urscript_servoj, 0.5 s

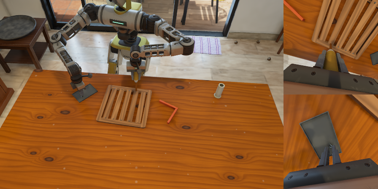R joints 69 30 -81 84 -108 86 -91, 489 -134 40, 0 1 -100, 59 81 1, 11. L joints 94 59 -97 129 -91 86 -89, 337 199 148, 1 0 -100, 35 -94 1, 31. Torso joints 374. Base. Camera 1267 555 1171, -61 -21 -77, -32 95 0
servoj([1.1988, 0.5203, -1.4092, 1.4610, -1.8841, 1.5040, -1.5895]) # right
rq_move(230) # right
servoj([1.6454, 1.0230, -1.6986, 2.2582, -1.5871, 1.4952, -1.5581]) # left
rq_move(183) # left
set_torso([0.374])
set_base([0.000, 0.000, 0.0000])

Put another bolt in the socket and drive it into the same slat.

servoj([1.6338, 1.0320, -1.7054, 2.2610, -1.6026, 1.4848, -1.5629]) # left
rq_move(206) # left
set_base([0.000, 0.000, 0.0001])
